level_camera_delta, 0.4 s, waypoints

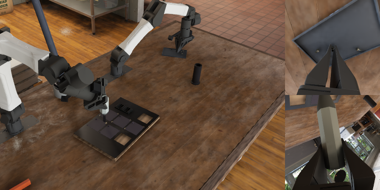R -115 680 845, 74 56 36, -7 -47 88, 34. L 246 862 1606, 0 100 -1, -60 1 80, 6. Camera 883, 2 60 80, 100 -4 0

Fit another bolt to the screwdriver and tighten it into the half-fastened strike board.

R500500500500500500490 L500499499500498500499
